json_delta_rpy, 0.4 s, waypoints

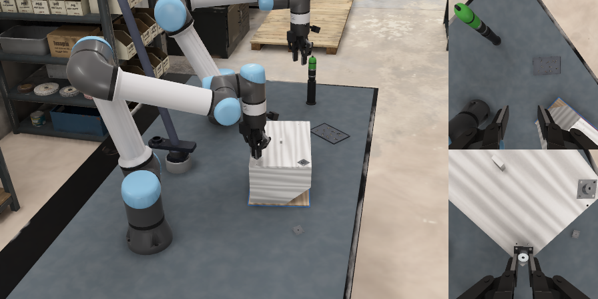R 351 -144 209, 0 1 -100, 82 -57 0, 16. L 399 401 319, 0 1 -100, 76 -65 0, 46. Camera 736 -1582 1143, -28 80 -53, 95 29 -6

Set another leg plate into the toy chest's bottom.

{"right": {"position": {"x": -0.2, "y": -1.9, "z": -3.5}, "rotation": {"roll": -0.2, "pitch": 0.1, "yaw": -0.1}, "grip": 0.10}, "left": {"position": {"x": 0.1, "y": 0.4, "z": 0.3}, "rotation": {"roll": 0.0, "pitch": 0.1, "yaw": 0.0}}}
